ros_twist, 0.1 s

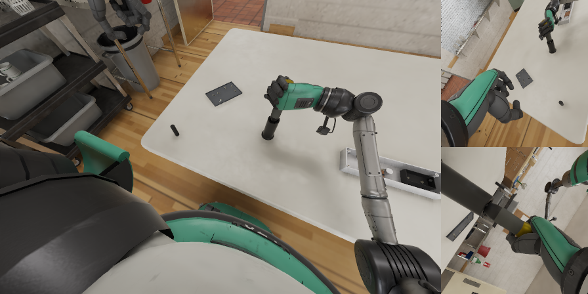R 519 74 185, 64 77 -8, -77 64 0, 0, tips 36 65 102, 20 36 70, 5 35 69, -9 32 63, -22 32 59. L 402 410 317, 0 0 -100, -77 64 0, 16, tips 17 -25 107, 17 -69 108, 6 -43 74, -10 -40 66, -22 -39 60. Base. Head 26 54. Camera 127 32 494, 40 25 -88, 43 -90 -6

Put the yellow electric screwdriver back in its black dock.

right_twist: {linear: {x: -0.002, y: -0.001, z: -0.017}, angular: {x: 0.00, y: 0.00, z: 0.00}}
right_gripper: {position: 0.000}
right_thumb: {thumb_x: 0.000, thumb_y: 0.000, thumb_z: 0.000}
right_index: {index_x: 0.000, index_y: 0.000, index_z: 0.000}
right_middle: {middle_x: 0.000, middle_y: 0.000, middle_z: 0.000}
right_ring: {ring_x: 0.000, ring_y: 0.000, ring_z: 0.000}
right_little: {little_x: 0.000, little_y: 0.000, little_z: 0.000}
left_twist: {linear: {x: 0.000, y: 0.000, z: 0.000}, angular: {x: 0.00, y: 0.00, z: 0.00}}
left_gripper: {position: 0.016}
left_thumb: {thumb_x: 0.000, thumb_y: 0.000, thumb_z: 0.000}
left_index: {index_x: 0.000, index_y: 0.000, index_z: 0.000}
left_middle: {middle_x: 0.000, middle_y: 0.000, middle_z: 0.000}
left_ring: {ring_x: 0.000, ring_y: 0.000, ring_z: 0.000}
left_little: {little_x: 0.000, little_y: 0.000, little_z: 0.000}
cmd_vel: {linear: {x: 0.000, y: 0.000}, angular: {z: 0.00}}
head: {pan: 0.00, tilt: 0.00}
